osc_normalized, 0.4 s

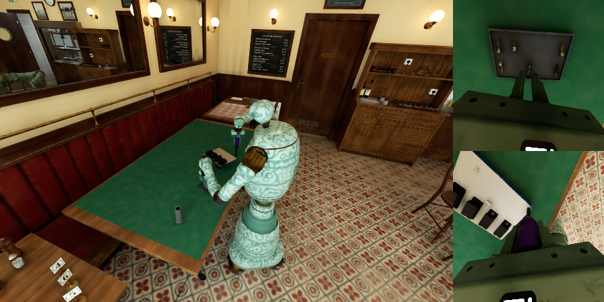R 342 -343 199, 0 0 -100, -87 -50 0, 37. L 421 98 33, 0 0 -100, -89 46 -1, 15. Base. Camera -81 1052 996, 30 -80 -52, -93 -37 4

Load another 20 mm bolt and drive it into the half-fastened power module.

[-0.015, -0.007, 0.039, 0.000, 0.000, 0.000, 0.50, 0.000, -0.003, 0.002, 0.000, 0.000, 0.000, 0.72, 0.000, 0.000, 0.000]
